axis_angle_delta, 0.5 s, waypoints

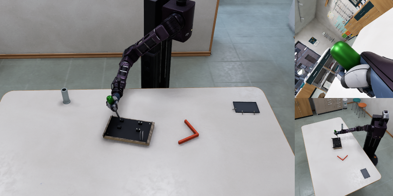R 65 -722 205, 87 -49 0, -49 -86 -15, 0, tips 30 54 86, 17 31 58, 5 29 58, -7 26 54, -18 25 52. Base. Camera 819 -1646 1328, -39 64 -66, 85 53 1

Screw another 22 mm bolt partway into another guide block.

position: 0.7 3.5 0.5; rotation: -0.98 0.18 -0.01 11.7; thumb: -0.1 0.2 -0.2; index: 0.1 0.8 -1.2; middle: 0.0 1.1 -0.7; ring: -0.1 1.0 -0.8; little: 0.1 0.8 -1.4
base: 0.0 0.0 0.0
